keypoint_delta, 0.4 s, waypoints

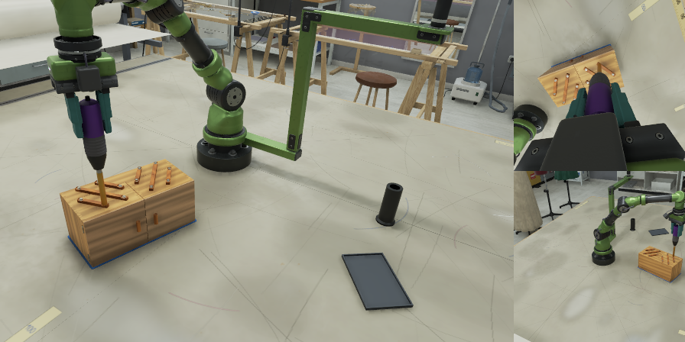R -272 299 630, 1 100 -2, -83 0 -55, 37. Camera 1348, 3 51 86, 100 -6 0

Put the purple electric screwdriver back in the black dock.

R510480501491500496510500505
